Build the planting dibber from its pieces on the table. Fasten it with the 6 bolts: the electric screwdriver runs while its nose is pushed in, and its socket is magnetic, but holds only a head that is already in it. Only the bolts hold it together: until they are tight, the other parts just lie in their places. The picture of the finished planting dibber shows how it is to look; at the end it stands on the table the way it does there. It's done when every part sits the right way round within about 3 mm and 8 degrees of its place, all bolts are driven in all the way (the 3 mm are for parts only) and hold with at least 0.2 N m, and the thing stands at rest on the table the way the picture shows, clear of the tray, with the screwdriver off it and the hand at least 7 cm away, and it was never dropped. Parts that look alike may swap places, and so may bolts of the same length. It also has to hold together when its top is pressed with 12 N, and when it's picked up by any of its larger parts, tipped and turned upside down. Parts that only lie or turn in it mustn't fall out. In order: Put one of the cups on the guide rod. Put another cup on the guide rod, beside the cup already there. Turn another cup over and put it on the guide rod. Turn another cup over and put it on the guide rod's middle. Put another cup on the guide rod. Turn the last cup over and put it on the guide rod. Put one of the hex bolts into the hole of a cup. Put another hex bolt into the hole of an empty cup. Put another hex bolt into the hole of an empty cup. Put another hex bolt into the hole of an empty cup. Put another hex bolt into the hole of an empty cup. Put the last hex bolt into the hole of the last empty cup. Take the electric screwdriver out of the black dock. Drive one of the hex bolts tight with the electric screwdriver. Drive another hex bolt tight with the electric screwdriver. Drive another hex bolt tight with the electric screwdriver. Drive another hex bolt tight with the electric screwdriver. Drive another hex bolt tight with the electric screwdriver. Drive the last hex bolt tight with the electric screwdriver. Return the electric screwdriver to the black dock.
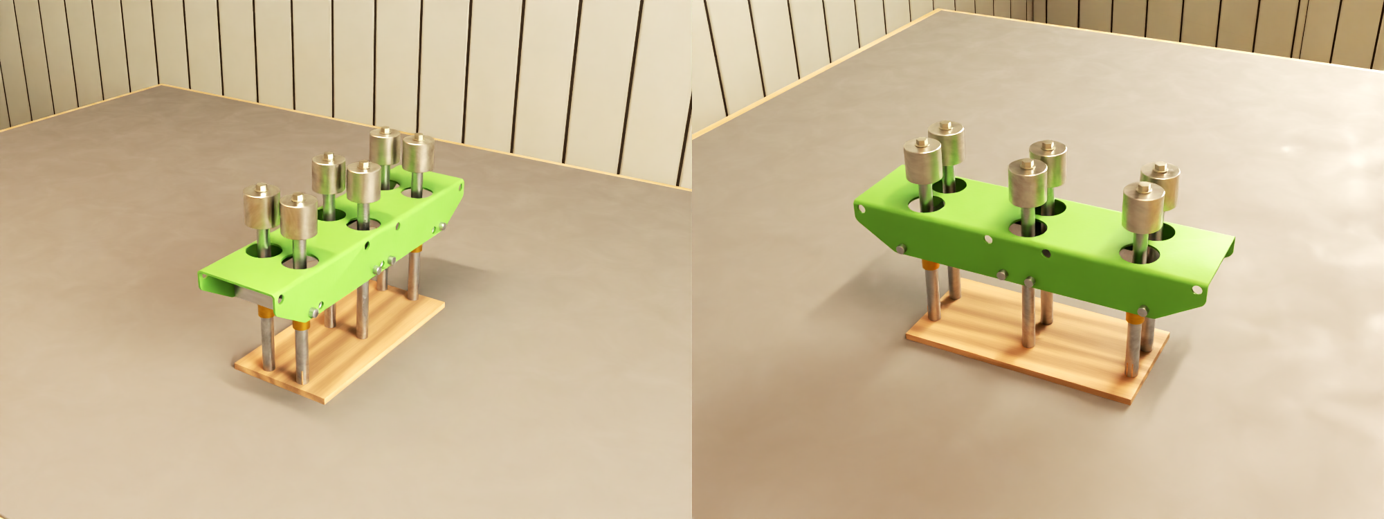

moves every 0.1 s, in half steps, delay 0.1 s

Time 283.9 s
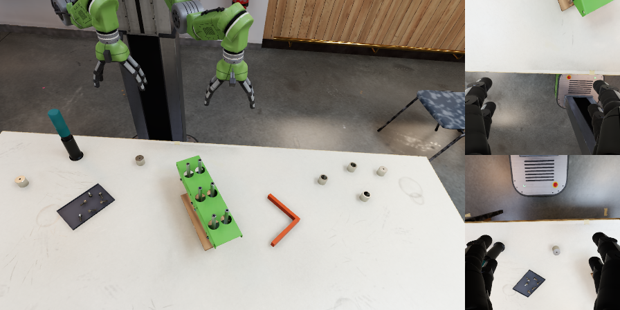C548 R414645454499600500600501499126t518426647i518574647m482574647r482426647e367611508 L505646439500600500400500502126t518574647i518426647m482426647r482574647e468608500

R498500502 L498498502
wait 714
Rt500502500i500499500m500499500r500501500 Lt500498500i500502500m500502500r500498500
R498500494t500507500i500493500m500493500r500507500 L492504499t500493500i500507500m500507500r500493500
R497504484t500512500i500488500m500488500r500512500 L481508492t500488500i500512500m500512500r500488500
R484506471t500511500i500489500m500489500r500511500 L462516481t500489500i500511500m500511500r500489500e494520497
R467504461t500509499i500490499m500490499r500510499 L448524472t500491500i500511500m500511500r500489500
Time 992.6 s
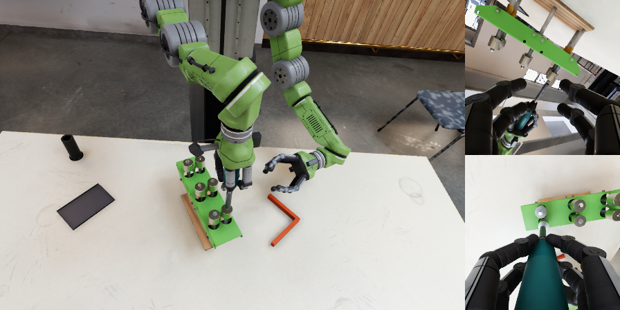C548 R507632348500600498467501594007t519489646i518512645m482512645r482488645e475588416 L542671379413501451542550425042t518529647i518471647m482471646r482529647e555630462

R500486506i504474486m504473485r504527485
R500490504i504474486m504473484r504527485
Ri504474485m504473484r504527485
Ri504474485m504473484r504527485
